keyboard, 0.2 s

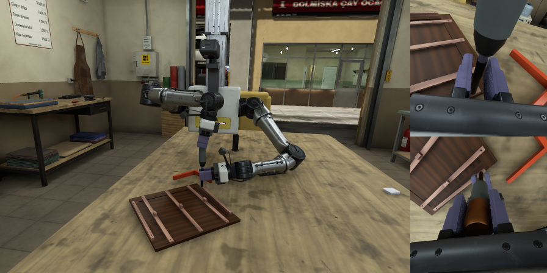R -6 264 913, -20 98 0, -1 0 100, 30. L -3 400 914, -99 14 -1, -1 0 100, 19. Base. Camera 1235, 1 25 97, 100 -2 0

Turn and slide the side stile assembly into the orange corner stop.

R> x30
